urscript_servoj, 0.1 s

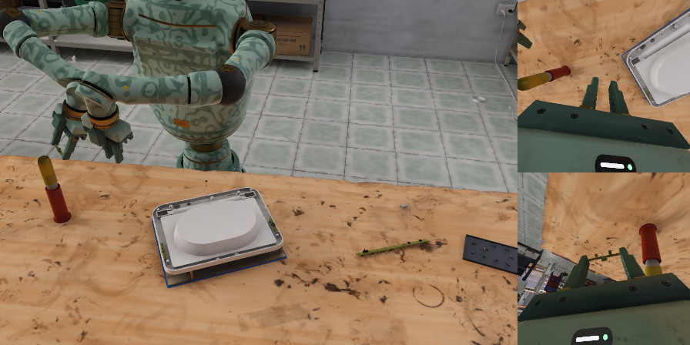R joints 114 33 -118 118 109 -109 -35, 470 -213 158, 26 -41 -88, 43 86 -27, 56. L joints 102 13 -84 68 143 -119 89, 540 36 245, -18 -13 -98, 12 98 -15, 20. Torso joints 281. Base. Camera 1327 737 937, -74 -30 -60, -37 93 0
servoj([1.9864, 0.5673, -2.0561, 2.0613, 1.8976, -1.9057, -0.6175]) # right
rq_move(126) # right
servoj([1.7796, 0.2234, -1.4693, 1.1928, 2.4878, -2.0704, 1.5578]) # left
rq_move(208) # left
set_torso([0.281])
set_base([0.000, 0.000, 0.0000])

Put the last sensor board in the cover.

servoj([2.0270, 0.3875, -2.0757, 2.1083, 1.8721, -1.9628, -0.4807]) # right
rq_move(135) # right
servoj([1.7772, 0.2019, -1.4869, 1.2280, 2.4863, -1.9962, 1.6747]) # left
